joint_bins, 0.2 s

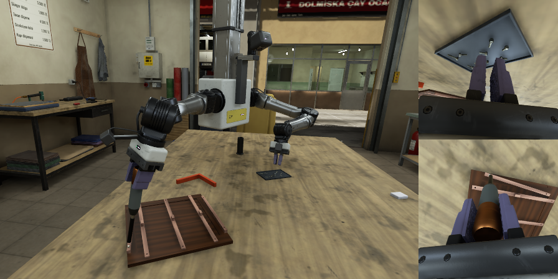R joints 78 76 -62 40 55 -97 -123, 358 -863 981, -20 -28 -94, -97 15 16, 30. L joints 74 21 -97 118 62 -65 24, 381 -49 818, 9 -37 -93, 98 22 1, 11. Torso joints 256. Base. Camera 848 -1181 1235, -61 75 -25, 77 64 2

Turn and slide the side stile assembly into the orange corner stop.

126 131 134 123 134 129 151 0 128 128 128 128 128 128 128 29 128 128 128 128
